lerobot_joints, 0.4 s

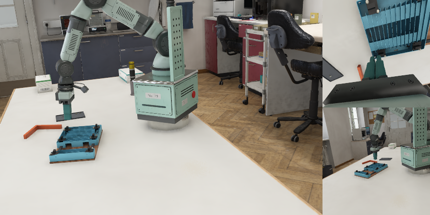R joints -40 48 3 109 -9 19 20, 356 286 849, 6 4 -100, -50 87 0, 6. Camera -783 1411 1347, 48 -83 -30, -87 -48 -6
{"j1.pos": -39.6, "j2.pos": 48.4, "j3.pos": 3.0, "j4.pos": 108.6, "j5.pos": -9.0, "j6.pos": 18.9, "j7.pos": 19.9, "grip.pos": 6}

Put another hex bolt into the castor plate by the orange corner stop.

{"j1.pos": -41.9, "j2.pos": 48.0, "j3.pos": 1.9, "j4.pos": 111.2, "j5.pos": -11.0, "j6.pos": 13.7, "j7.pos": 19.1, "grip.pos": 0}
